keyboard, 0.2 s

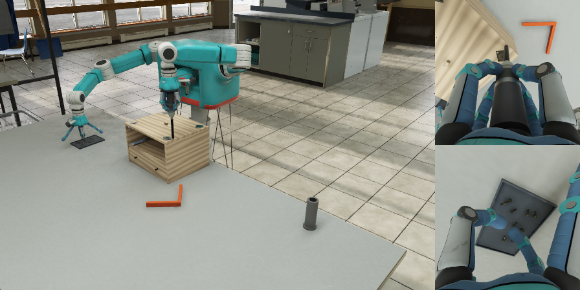R -691 783 1743, 0 100 0, -48 0 88, 8, tips 0 -11 111, 93 0 111, 0 11 111, -96 0 109. L -181 495 1391, 1 100 -2, 72 -2 -69, 22, tips 0 16 122, 17 0 122, 0 -20 122, -19 0 122. Base. Camera 1588, 0 43 90, 100 0 0

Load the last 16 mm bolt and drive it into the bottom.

L> f1 x15
